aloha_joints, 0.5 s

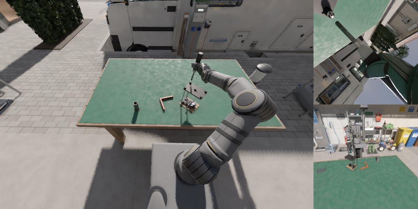R joints 51 46 50 89 -32 -16 -98, 705 -133 354, 84 -52 -13, 50 85 -15, 0, tips 30 51 88, 16 29 62, 5 28 61. Torso joints 597. Base. Head 1 55. Camera 13 160 799, 57 1 -82, 2 -100 0
[0.899, 0.800, 0.871, 1.557, -0.551, -0.271, -1.718, 0.00, 0.030, 0.051, 0.088, 0.016, 0.029, 0.062, 0.005, 0.028, 0.061, 0.597, 0.000, 0.000, 0.000, 0.019, 0.958]

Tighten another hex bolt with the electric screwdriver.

[0.905, 0.797, 0.865, 1.580, -0.549, -0.288, -1.718, 0.00, 0.028, 0.062, 0.080, 0.017, 0.039, 0.044, 0.005, 0.037, 0.046, 0.598, 0.000, 0.000, 0.000, 0.018, 0.959]
